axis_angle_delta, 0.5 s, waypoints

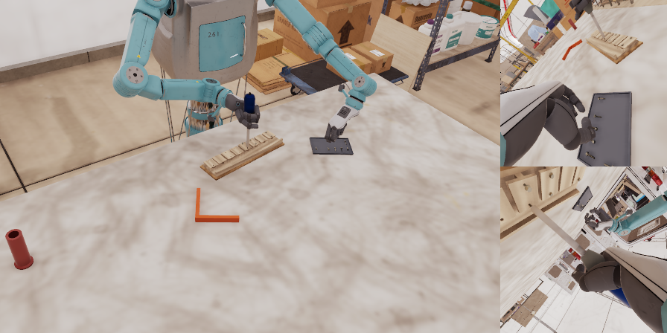R 527 -127 166, 94 -33 -4, 33 94 -1, 0, tips 37 63 103, 20 34 73, 6 33 72. L 617 174 44, -1 0 -100, -22 97 0, 5, tips 18 -32 106, 18 -61 108, 7 -44 74. Base. Camera 1548 -922 1060, -61 47 -64, 57 82 6

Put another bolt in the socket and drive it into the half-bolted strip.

right position: 0.0 0.0 -0.5; rotation: 0.39 0.92 -0.04 0.3; thumb: -0.2 0.2 -0.1; index: 0.2 1.3 -1.7; middle: 0.0 1.1 -1.5
left position: 0.0 0.0 0.0; gripper: 0.5; thumb: 0.0 0.0 0.0; index: 0.0 0.0 0.0; middle: 0.0 0.0 0.0
